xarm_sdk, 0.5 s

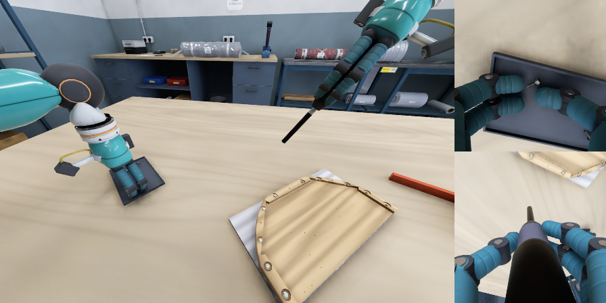R 532 -111 215, -4 45 -89, -92 32 21, 18, tips 0 -17 144, 12 19 146, -12 17 146. L 392 300 3, -1 -4 -100, 41 91 -4, 10, tips 0 14 130, 12 -13 131, -12 -13 131. Base. Head 12 36. Camera 194 18 298, 79 16 -59, 20 -98 0
right.set_servo_cartesian([532.2, -111.0, 214.9, 166.9, 23.6, -114.7])
right.set_gripper_position(124)
right.move_thumb(0.0, -17.3, 144.3)
right.move_index(11.5, 19.2, 145.9)
right.move_middle(-11.5, 16.9, 145.7)
left.set_servo_cartesian([392.3, 300.0, 2.8, -177.7, 0.1, 155.6])
left.set_gripper_position(64)
left.move_thumb(0.0, 13.6, 129.6)
left.move_index(11.5, -13.4, 130.8)
left.move_middle(-11.5, -12.7, 130.6)
base.move(0.0, 0.0, 0.0)
head.move(11.8, 36.0)

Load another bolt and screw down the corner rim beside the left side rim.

right.set_servo_cartesian([532.2, -111.0, 216.2, 166.9, 23.6, -114.7])
right.set_gripper_position(25)
right.move_thumb(0.0, 11.9, 128.7)
right.move_index(11.5, -6.7, 133.9)
right.move_middle(-11.5, -3.6, 136.8)
left.set_servo_cartesian([392.0, 300.7, 1.5, -177.7, 0.0, 155.6])
left.set_gripper_position(3)
left.move_thumb(0.0, 8.1, 129.6)
left.move_index(11.5, -7.0, 130.8)
left.move_middle(-11.5, -6.4, 130.7)
base.move(0.0, -0.1, 0.0)
head.move(11.7, 36.0)
